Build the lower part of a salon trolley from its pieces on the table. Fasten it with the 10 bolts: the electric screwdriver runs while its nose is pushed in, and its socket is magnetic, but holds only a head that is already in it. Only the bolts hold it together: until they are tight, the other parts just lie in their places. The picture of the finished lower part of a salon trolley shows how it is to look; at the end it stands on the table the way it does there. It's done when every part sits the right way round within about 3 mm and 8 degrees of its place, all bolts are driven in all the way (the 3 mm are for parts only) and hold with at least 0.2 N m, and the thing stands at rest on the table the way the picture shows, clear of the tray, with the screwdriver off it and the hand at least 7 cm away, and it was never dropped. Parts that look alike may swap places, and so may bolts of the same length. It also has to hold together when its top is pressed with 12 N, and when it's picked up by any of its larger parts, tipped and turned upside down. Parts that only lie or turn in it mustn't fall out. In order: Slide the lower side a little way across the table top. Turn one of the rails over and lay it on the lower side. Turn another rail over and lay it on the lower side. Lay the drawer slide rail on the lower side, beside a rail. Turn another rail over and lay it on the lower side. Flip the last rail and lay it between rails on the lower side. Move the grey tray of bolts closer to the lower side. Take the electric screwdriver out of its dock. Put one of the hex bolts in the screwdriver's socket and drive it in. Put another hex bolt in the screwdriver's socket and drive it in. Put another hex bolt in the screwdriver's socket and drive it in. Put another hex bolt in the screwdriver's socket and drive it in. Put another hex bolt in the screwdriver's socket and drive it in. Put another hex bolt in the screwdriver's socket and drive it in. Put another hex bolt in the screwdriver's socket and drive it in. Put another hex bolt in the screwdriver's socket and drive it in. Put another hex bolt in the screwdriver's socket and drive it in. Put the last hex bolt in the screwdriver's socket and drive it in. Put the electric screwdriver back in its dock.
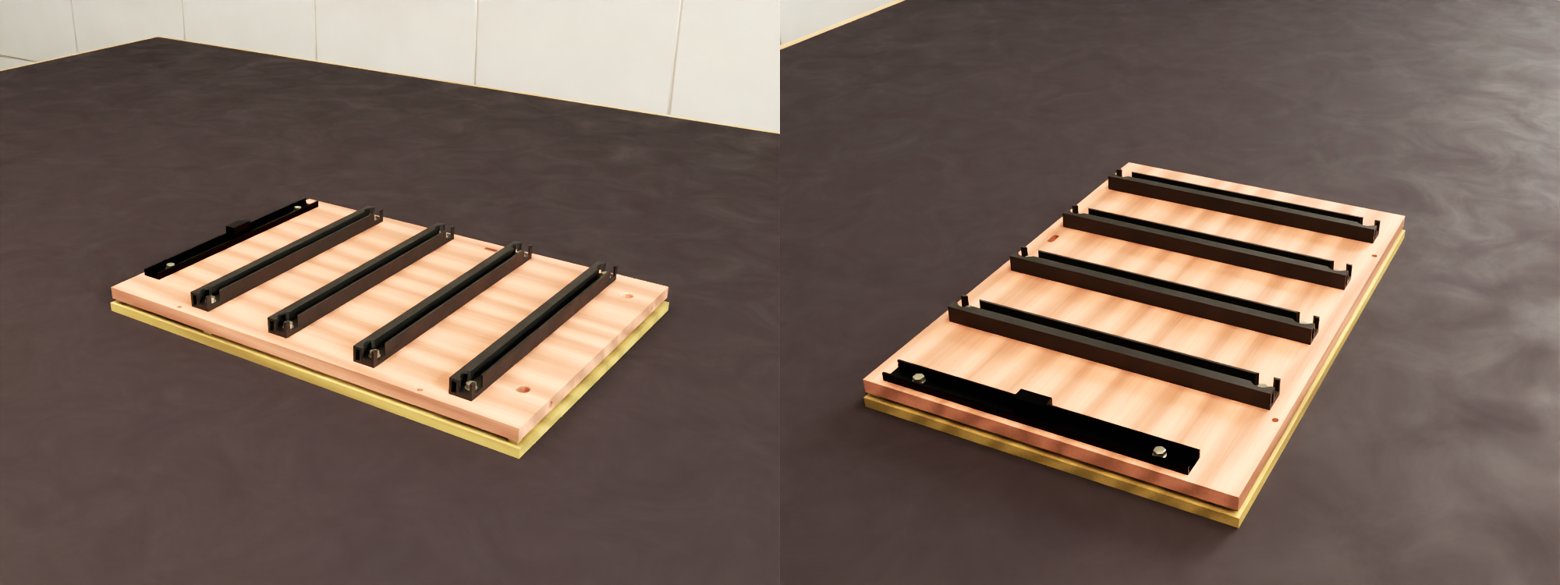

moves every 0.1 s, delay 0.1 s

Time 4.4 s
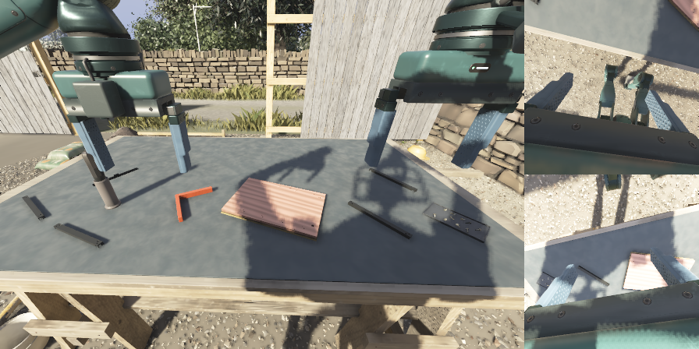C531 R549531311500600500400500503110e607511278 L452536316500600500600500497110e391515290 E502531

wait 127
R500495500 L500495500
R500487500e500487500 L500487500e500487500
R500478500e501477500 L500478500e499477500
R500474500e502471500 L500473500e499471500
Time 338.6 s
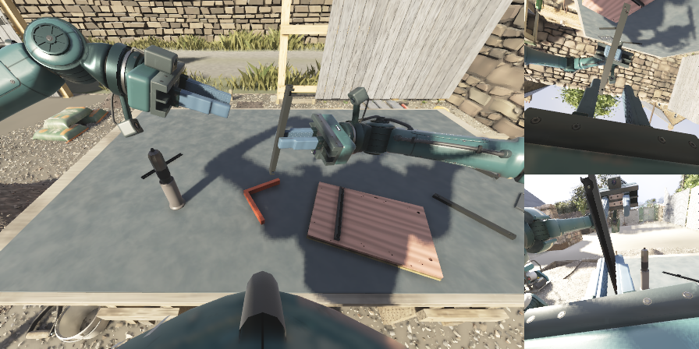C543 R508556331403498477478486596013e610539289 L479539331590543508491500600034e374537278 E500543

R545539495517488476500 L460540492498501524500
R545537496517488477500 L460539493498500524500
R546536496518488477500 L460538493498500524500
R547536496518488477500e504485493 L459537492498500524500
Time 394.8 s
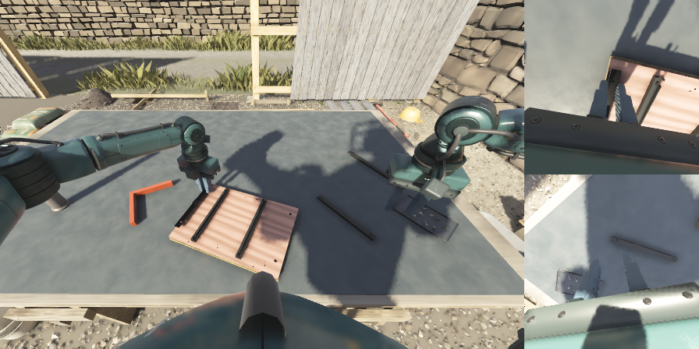C543 R573590319500600499406500534034e624527265 L450619360500600500594500465013e403551304 E500543

hold
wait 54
L501501500501500500500
L501503500
L500504500
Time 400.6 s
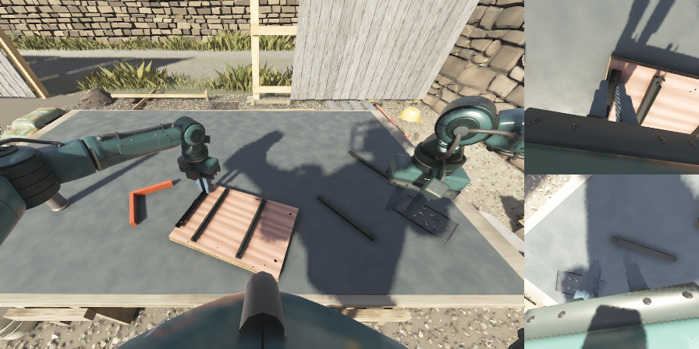C543 R573590319500600499406500534034e624527265 L450619360500600500594500465013e403551304 E500543

L500503500
L500502500
L500502500
L500502500
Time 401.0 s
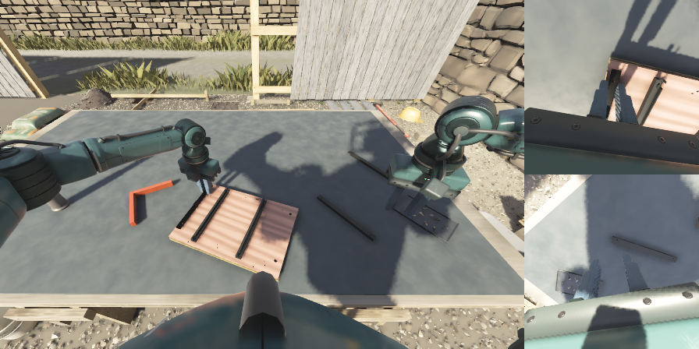C543 R573590319500600499406500534034e624527265 L450621360500600501594500465013e403551304 E500543

hold
hold
hold
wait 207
R501500501500501500500 L500501500500500500521
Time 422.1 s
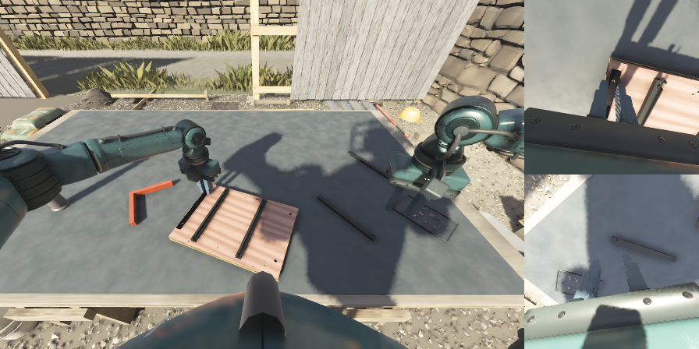C543 R573590319500600499406500534034e624527265 L450621360500600501594500465013e403552304 E500543

R503502504500504500500
R506503508500510500500
R509505513500517500500
R513507517500522500500
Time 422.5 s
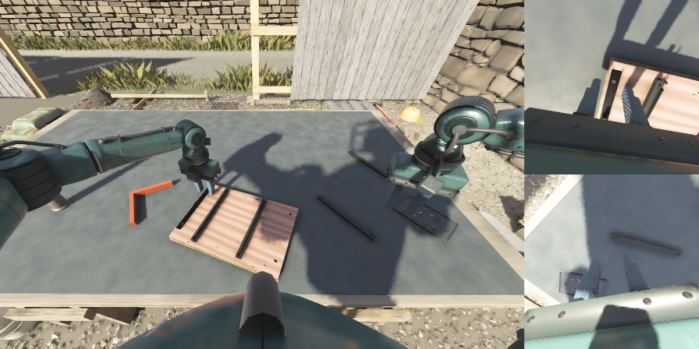C543 R575592322500600499412500547034e624528266 L450621361500600501594500465034e403552304 E500543

R517509521500527500500 L500499500
R519509523500530500500 L500495500
R518509524500531499500 L500488500
R518509524501531499500 L498480498
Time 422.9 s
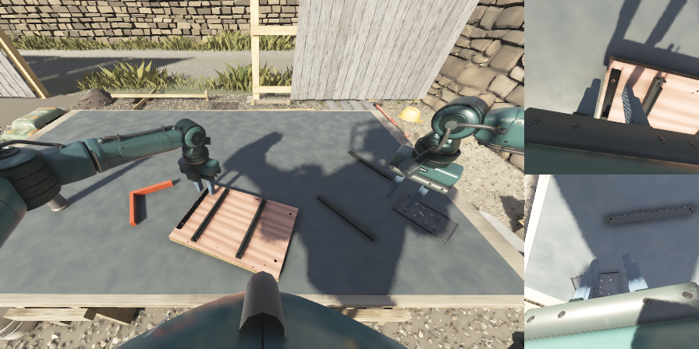C543 R581595330499600499434501575034e623528268 L450620360500600501594500465034e403551304 E500543

R518509524501530499500e494498511 L495474495
R518509524501530500500 L490472488
R518509525500531500500 L484474479
R518510524500531500500 L478477470
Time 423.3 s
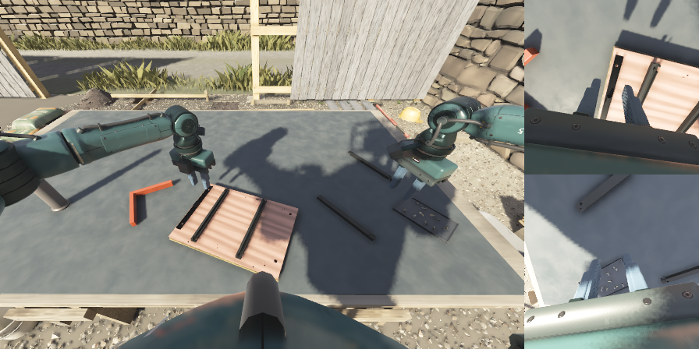C543 R589599340500600499473501596034e620528273 L448609357500600501594500465034e398547302 E500543

R518509524501530499500 L474480465
R518509523501530499500 L472482463499501500500e465489470
R518509524501531500500e489501516 L471483462
R518509524500531500500 L472482461
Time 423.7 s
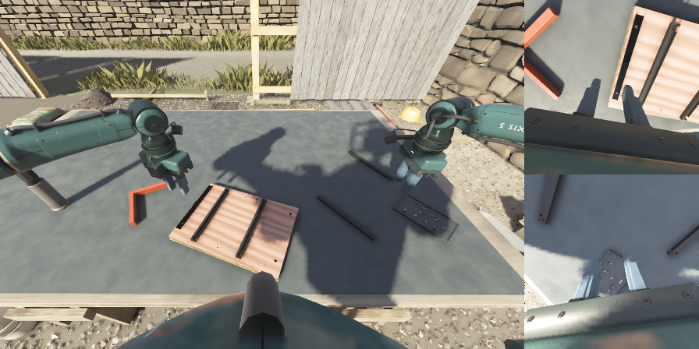C543 R597603351499600499523501597034e615530281 L435600341500600501594500465034e381541288 E500543

R518508524500530499500 L472482460
R518510524500530499500 L473484462
R518509524501530499500 L475485466
R517508523501529499500 L480488473
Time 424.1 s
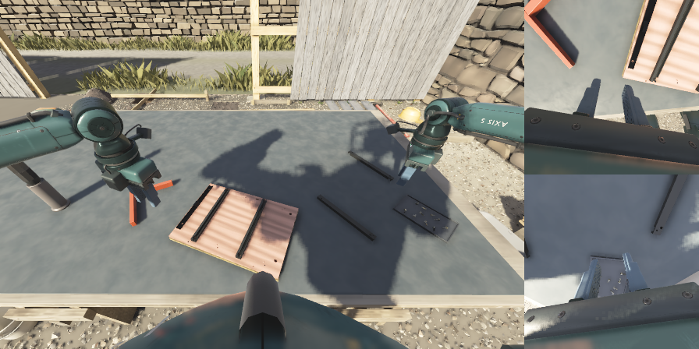C543 R604606360500600499558501581034e611532287 L425594327500600501594500465034e372539276 E500543

R516507521501526499500 L487492481
R512506517501521500500 L493495490
R508505511501514500500 L497498496
R505503506500508500500 L499499499499500500500
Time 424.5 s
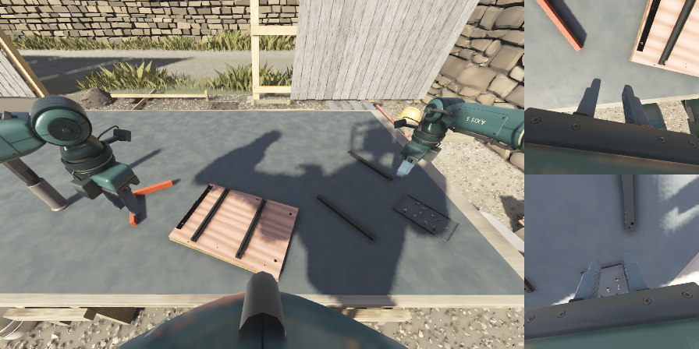C543 R610609368500600499582501557034e603536295 L420590320500600501594500465034e367539266 E500543

hold
hold
hold
hold
hold
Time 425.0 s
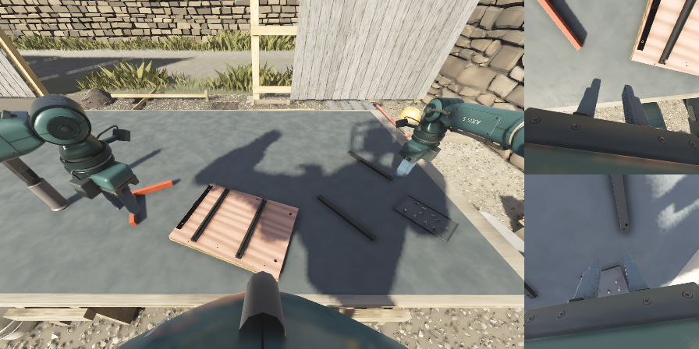C543 R610610369500600499585501553034e601538297 L420590320500600500594500465034e367539266 E500543

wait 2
B506500500
B519500500
B533500500
L500502502 B539501500
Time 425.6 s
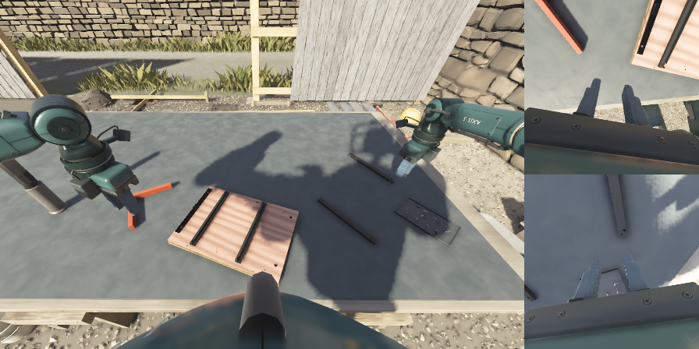C542 R610609369500600500585500553034e601538295 L420590320500600500594500465034e367539265 E500543

R500501501 B531501500
B515500500
hold
hold
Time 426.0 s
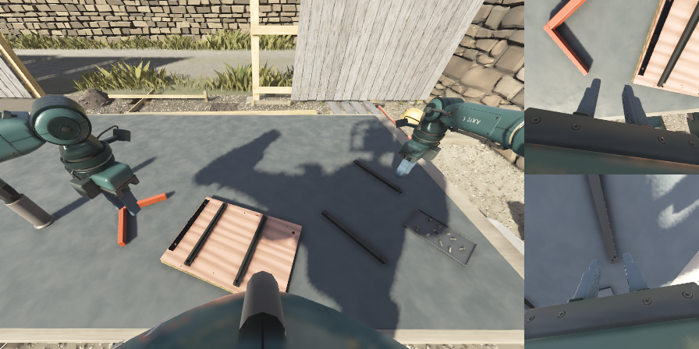C543 R610610369500600499585501553034e601538296 L420591319500600500594500465034e367539266 E500543

hold
hold
hold
hold
hold
